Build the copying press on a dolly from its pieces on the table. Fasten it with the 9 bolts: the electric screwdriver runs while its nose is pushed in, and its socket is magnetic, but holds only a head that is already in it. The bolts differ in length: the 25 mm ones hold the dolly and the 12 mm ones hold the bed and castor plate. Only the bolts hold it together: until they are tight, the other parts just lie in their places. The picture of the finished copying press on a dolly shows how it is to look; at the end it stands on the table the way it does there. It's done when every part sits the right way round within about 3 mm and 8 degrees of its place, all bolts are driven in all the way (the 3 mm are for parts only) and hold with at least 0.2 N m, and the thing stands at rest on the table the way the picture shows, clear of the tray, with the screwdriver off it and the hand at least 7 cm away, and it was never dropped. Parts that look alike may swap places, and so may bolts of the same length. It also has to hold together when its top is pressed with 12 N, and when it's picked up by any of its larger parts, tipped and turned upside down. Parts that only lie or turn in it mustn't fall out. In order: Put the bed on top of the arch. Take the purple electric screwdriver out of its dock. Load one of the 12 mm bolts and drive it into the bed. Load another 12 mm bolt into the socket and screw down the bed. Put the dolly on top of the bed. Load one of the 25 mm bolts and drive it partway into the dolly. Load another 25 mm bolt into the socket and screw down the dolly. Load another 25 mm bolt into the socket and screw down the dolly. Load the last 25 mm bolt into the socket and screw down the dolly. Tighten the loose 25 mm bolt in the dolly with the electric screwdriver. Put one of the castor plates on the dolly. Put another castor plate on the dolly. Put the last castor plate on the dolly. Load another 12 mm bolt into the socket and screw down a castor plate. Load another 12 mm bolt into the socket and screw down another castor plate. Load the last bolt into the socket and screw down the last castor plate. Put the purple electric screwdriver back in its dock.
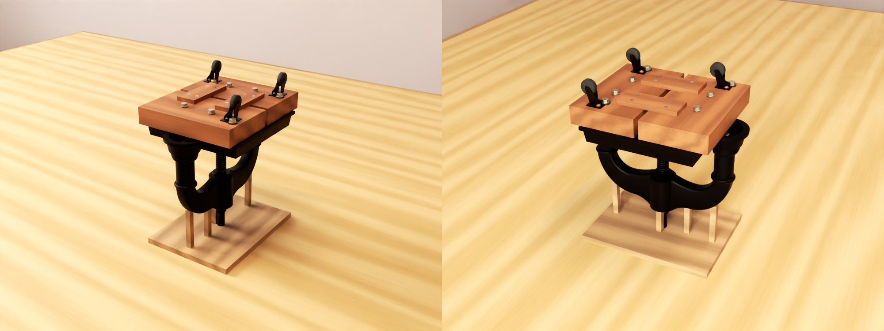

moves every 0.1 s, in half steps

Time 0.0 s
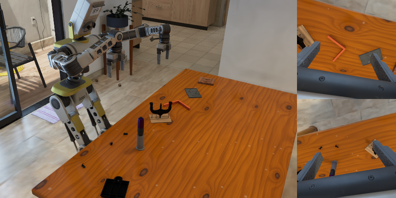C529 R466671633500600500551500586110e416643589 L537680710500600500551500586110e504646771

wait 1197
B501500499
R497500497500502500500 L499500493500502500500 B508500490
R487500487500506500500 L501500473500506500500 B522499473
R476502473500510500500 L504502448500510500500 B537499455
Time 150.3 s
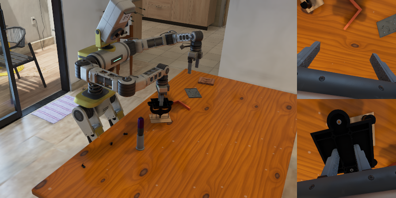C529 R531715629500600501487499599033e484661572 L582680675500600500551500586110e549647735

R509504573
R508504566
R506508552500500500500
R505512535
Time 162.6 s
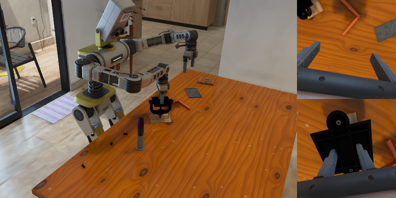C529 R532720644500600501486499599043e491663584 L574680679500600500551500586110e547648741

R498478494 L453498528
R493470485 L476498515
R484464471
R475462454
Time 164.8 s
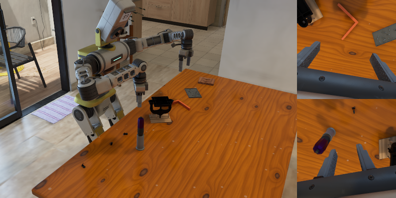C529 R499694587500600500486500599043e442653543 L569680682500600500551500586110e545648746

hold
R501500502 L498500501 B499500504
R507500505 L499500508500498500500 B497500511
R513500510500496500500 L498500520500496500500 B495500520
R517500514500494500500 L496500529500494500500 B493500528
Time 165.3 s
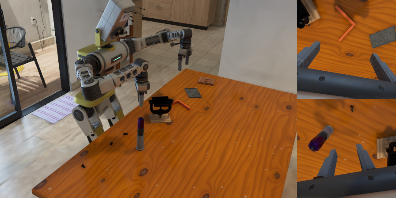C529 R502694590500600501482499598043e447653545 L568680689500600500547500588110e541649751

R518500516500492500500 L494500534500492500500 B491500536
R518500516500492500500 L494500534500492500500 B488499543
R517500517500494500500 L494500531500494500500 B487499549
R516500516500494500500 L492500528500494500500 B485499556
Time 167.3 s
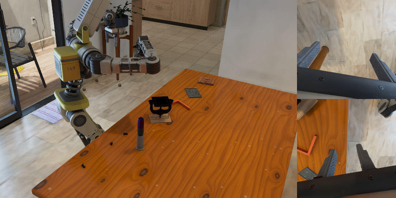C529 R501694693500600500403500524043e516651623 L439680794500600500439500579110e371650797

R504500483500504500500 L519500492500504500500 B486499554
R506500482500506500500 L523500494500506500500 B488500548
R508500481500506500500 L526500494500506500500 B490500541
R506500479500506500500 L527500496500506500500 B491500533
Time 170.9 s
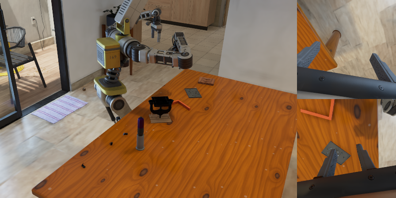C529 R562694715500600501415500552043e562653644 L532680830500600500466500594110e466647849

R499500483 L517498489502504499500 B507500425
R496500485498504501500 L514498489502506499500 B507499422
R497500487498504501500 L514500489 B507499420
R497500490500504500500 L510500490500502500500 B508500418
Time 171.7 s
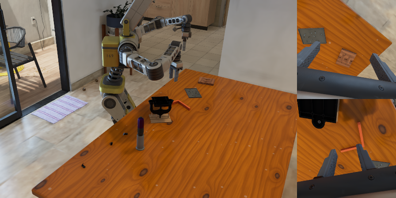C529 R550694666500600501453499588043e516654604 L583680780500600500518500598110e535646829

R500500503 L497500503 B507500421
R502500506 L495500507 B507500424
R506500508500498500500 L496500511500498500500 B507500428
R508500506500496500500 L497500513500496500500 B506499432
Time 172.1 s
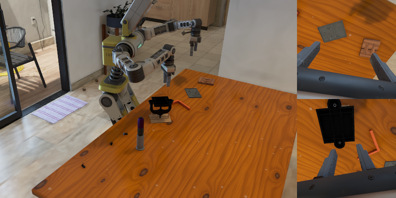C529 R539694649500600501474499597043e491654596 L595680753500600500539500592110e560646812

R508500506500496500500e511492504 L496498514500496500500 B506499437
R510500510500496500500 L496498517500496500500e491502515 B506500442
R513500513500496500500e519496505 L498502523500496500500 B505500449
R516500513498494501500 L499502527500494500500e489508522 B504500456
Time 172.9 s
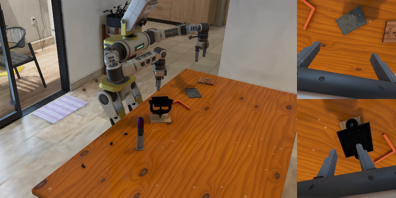C529 R526694635500600501493499600043e468652594 L602680726500600500556500583110e581646792

R521500513500492500500 L498500533500492500500 B500500494
R520498515500492500500 L498498533500494500500
R517500512500494500500 L498500525500496500500
R511500507 L499500514500496500500
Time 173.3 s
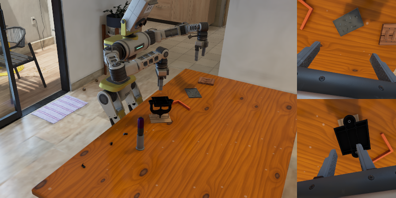C529 R530694638500600501489499599043e472652595 L602680732501600500553500585110e579647796

L499500506
L500500503
hold
R501500502 L500500503
hold
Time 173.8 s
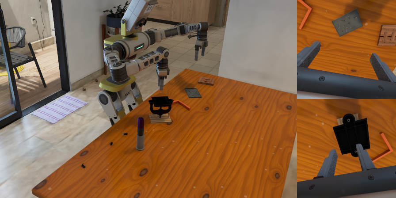C529 R530694638500600501489499599043e473652596 L602680733500600500552500585110e578647797

L500500500
L500500500
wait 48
R500498500 L500498500
Re501508502 Le502508496
Le502518493
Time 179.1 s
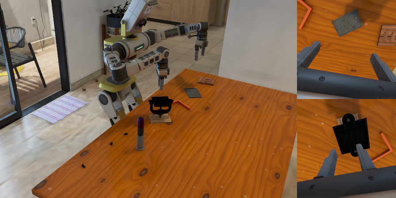C529 R530694638500600501489499599043e473653596 L602680733500600500552500585110e578648797

hold
R500498500e504512502 Le502516493
R500502500 L500502500
hold
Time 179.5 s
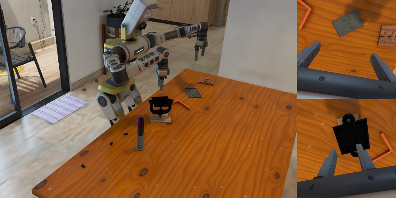C529 R530694638500600501489499599043e474656596 L602680733500600500552500585110e579652796

L500498500
hold
hold
R500500500
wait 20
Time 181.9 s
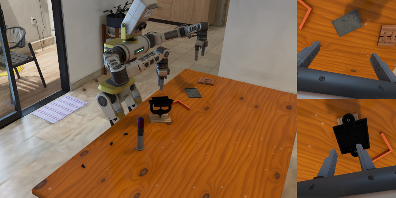C529 R530694638500600501489499599043e474656596 L602680733500600500552500585110e579651796

R499500498500500500515 L500502500500500500460
R497500490500506500500 L498512501500496500460
R491500479500512500500 L497528503500492500460e493498514
R484502461500524500500 L492552506500486500460
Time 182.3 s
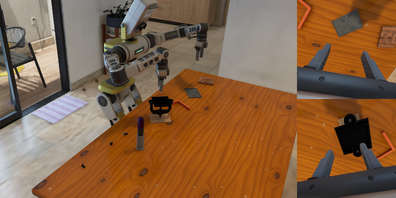C529 R529694636500600501493499600058e471656595 L601683733500600500550500587059e578652797

R475502445500534500500 L489572509500480500460
R469502425500544500500 L488592510500476500481
R466502411500550500500 L486600511500474500500
R464504406500554500500 L485602513500472500500
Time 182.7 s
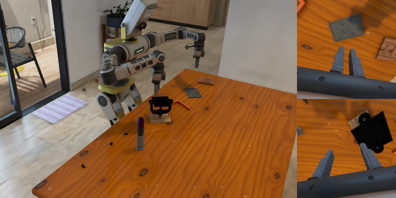C529 R523695621500600501524499597058e458657594 L599701735500600500534500594012e576657802

R462504404498556501500 L486602511500472500500
R462506404498556501500 L486604511498472501500
R462506404498554501500 L486604511498472501500
R461506405500554500500 L486596511500474500500
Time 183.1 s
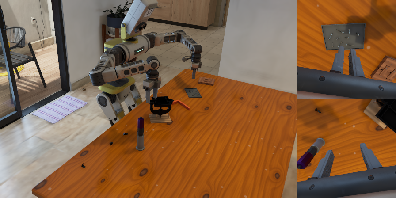C529 R515696600500600501561499579058e445659594 L596724738500600500513500599012e573664806

R462506407499554498500 L488584510500478500500
R464504406497554500500 L491564508500482500500
R465500404498554501500 L493542504499488498500
R467500416498548501500 L496520501
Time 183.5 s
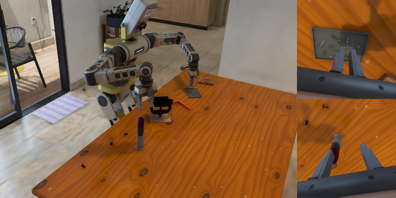C529 R507696579501600501588499548058e439660595 L594738739500600500500500600012e573668807

R471500430498540501500 L500506500500498500500
R479500450500530500500
R488500466500520500500
R494500484
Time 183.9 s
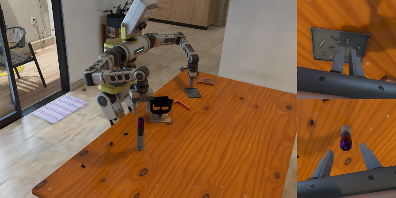C529 R502697567500600501597499526058e438660595 L594739739500600500499500600012e573668807

R499500496
hold
hold
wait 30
R500502500500504500500 L500504500
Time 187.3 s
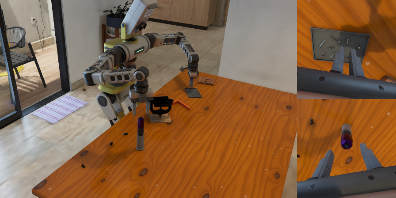C529 R502697567500600500597500525058e438660595 L594739739500600500499500600012e573668806

R500508500500508500500 L500514500
R500518500500514500500 L498526501
R500530500500524500500 L498536501
R500542500499528498500 L501540502
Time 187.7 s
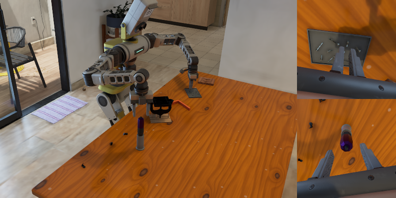C529 R502700567500600500599499514058e437660595 L593744739500600500499500600012e573670806

R498560501500520500500 L501534502
R498572501500512500500 L500524500
R500574500 L500514500
R500562500 L500508500500500500495
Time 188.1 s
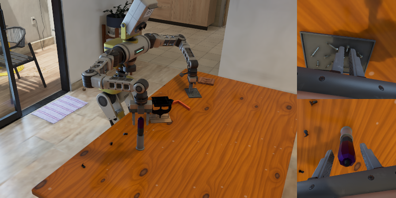C529 R502715567501600500600499503058e436663596 L594750739500600500499500600012e573671805

R500540500 L500504500
R500520500500500500460
R500506500500500500460 L497500500
R500500500500500500460 L494500499
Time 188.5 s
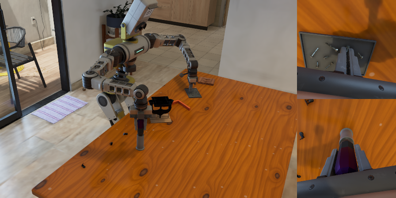C529 R502720567501600500600499503032e436664596 L593750739500600500499500600004e573672805

R500500500500500500490 L496502501
R500500500500500500490 L498502501500500500495
R500500500500500500490
hold
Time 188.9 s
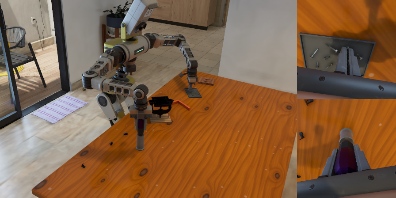C529 R502720567501600500600499503032e436664596 L593750739500600500499500600002e573672805

hold
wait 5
Re501520502 Le488534507
hold
hold
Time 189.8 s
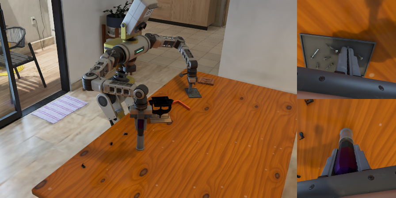C529 R502720567501600500600499503032e436667596 L593750739500600500499500600002e572676806

hold
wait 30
R500498500 L500498500
R500494500 L500492500
R500480500 L493484498497500503500
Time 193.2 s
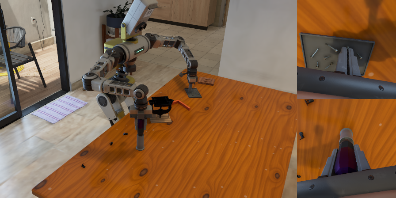C529 R502720567501600500600499503032e436667596 L593749739499600500499500600002e572676806

R500464500 L480478491494498508500
R501444502 L461478478487494519500
R501428502 L441476463481490531500
R505422506500498500500 L422476450476486540500
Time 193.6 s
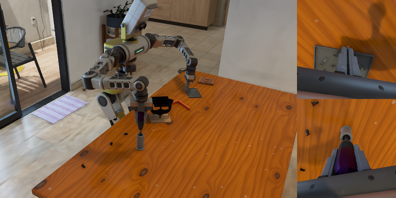C529 R502707567501600500600499503032e436665596 L583744733483598489492510599002e571675807

R507424518500494500500 L411474439471482547500
R514432535500488500500 L407468431468478552500
R520444553500484500500 L410456429466474556500
R529458572500478500500 L420442428466468559500
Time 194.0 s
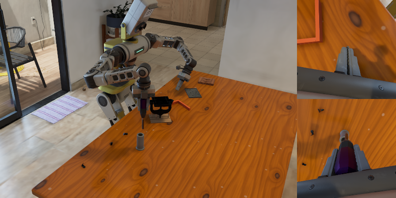C529 R506694576501600500599499513032e439663595 L563736719452579462468525592002e570677808

R533470584500474500500 L433426431467464561500
R537474592500472500500 L447416432471460563500
R538478596500472500500e536492494 L464412434474456566500
R540480596501472502500e540482495 L479418437477456563500
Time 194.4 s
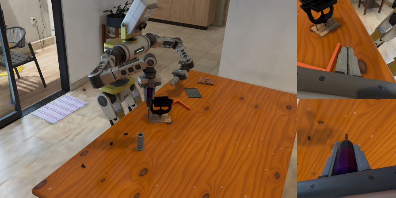C529 R513689596500600499594500533032e445662594 L553718704440542432432518571002e568679810

R542480595503472500500e546470496 L490428441482458556500e495508504
R542480595502472499500e547460497 L494446445487466544500
R539476595500472500500e551456502 L493464454491476530500e502524493
R539472595500470500500e558450507 L491478464496486517500
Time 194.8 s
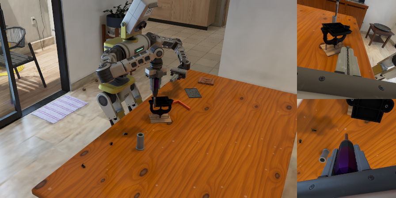C529 R522684616500600500585500553032e456654594 L551708693447519417416501554002e567681809

R535474593500472500500e561458512 L491492474498494507500
R538472593502472499500 L494494484498498501500
R538476593502472499500e568454519
R538478593500472500500
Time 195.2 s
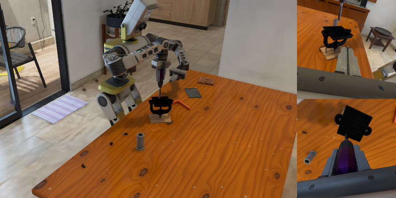C529 R530679637501600500572500570032e470645597 L550706690449517416415499552002e569683807

R536478594500472500500e575460531
R536480594502472499500
R537480592502472499500
R539480592500472500500
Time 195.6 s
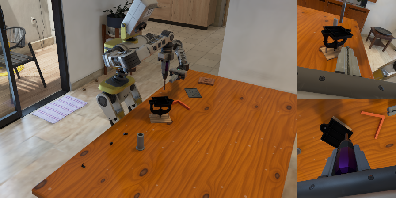C529 R538675657500600500555500583032e487638605 L550707690449517416415499552002e568683807

R541478591500472500500
R541476593500472500500e571474564
R538476593502470499500
R537480589502472499500
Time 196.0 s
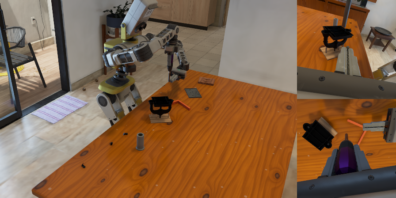C529 R547670677500600500536500593032e503633619 L550707691449517416415500552002e569683807

R533490581500476500500
R526500566500480500500
R519506549502486499500
R513508528502492499500 L499500498
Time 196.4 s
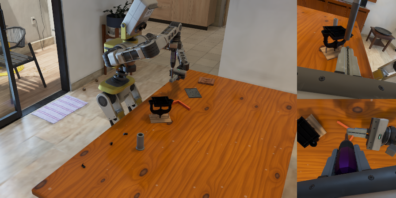C529 R552671690500600501524499597032e513632631 L550707691449517416415500552002e568683807

R506508511
R503506503500498500500
R500502500
hold
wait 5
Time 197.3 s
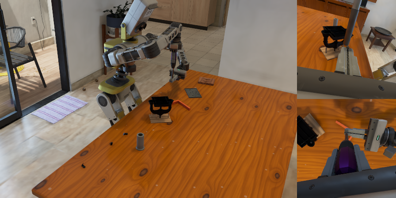C529 R552672691500600501522499597032e514633632 L550707690449517416415500552002e569683807

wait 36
R497500500
R489504499
R487508497
R493506498 L498498501
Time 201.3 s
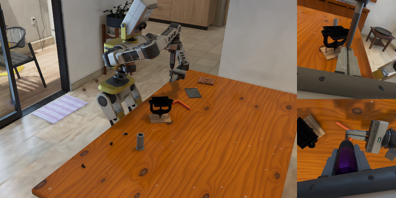C529 R551673691500600501522499597032e513634630 L550707690449517416415500552002e569683807

R497506500
R498504501
R500504500500508500500
R500504500500522500500
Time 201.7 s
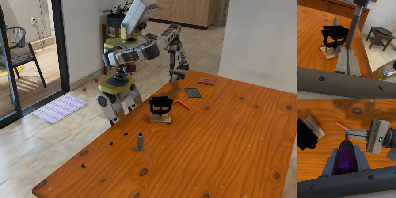C529 R551674691500600501527499596032e513634630 L550707691449518416415499552002e568683807

R500502500500532500500
R500502500500536500500
R500502500500536500500
R500502500500536500500
